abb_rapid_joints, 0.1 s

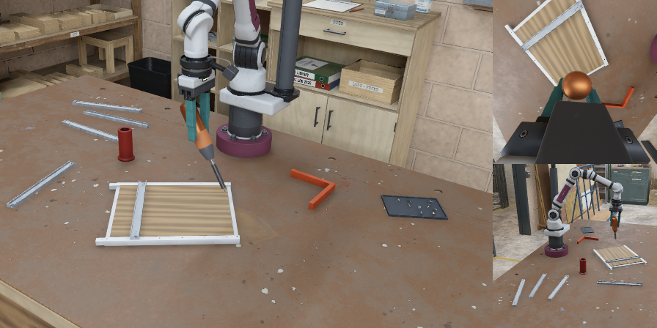R joints -15 24 92 -20 78 81, 390 110 213, -5 2 -100, -100 -2 4, 36. Camera 1260 739 690, -77 -44 -46, -52 85 6
MoveAbsJ [-14.7,24.3,91.8,-20.3,78.4,80.7], vmax, fine, tool0;
g_MoveTo 36.4;

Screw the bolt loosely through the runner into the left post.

MoveAbsJ [-12.9,24.2,92.2,-31.5,81.1,88.8], vmax, fine, tool0;
g_MoveTo 26.4;
